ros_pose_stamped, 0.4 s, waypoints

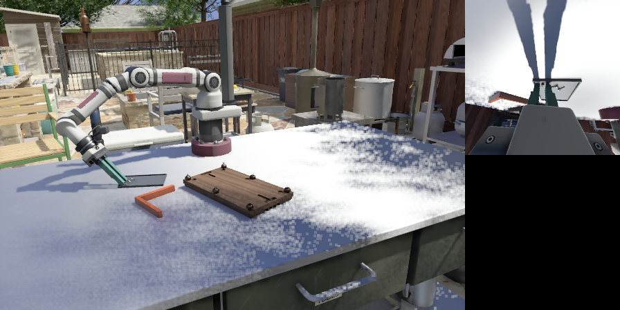R 219 -394 20, 33 56 -76, -86 50 0, 11. Camera 1343 -471 444, -88 37 -31, 40 92 -3
pose: {position: {x: 0.2186, y: -0.3938, z: 0.0198}, orientation: {x: -0.467, y: 0.813, z: 0.173, w: 0.303}}
gripper: {position: 0.0108}

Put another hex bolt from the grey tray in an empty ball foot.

pose: {position: {x: 0.2186, y: -0.3931, z: 0.0166}, orientation: {x: -0.467, y: 0.813, z: 0.173, w: 0.302}}
